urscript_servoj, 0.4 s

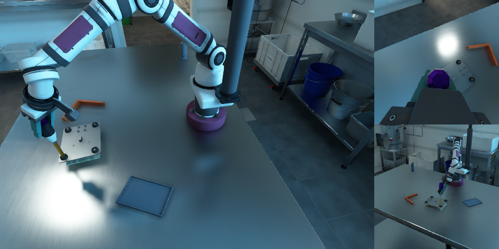R joints -25 43 76 -49 57 62, 542 141 168, 42 -27 -87, -54 -84 0, 32. Camera 218 646 588, -15 -72 -68, -98 20 0
servoj([-0.4356, 0.7490, 1.3304, -0.8475, 0.9966, 1.0764])
rq_move(152)

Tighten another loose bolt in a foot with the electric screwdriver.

servoj([-0.4354, 0.7481, 1.3333, -0.8483, 0.9935, 1.0811])
rq_move(182)
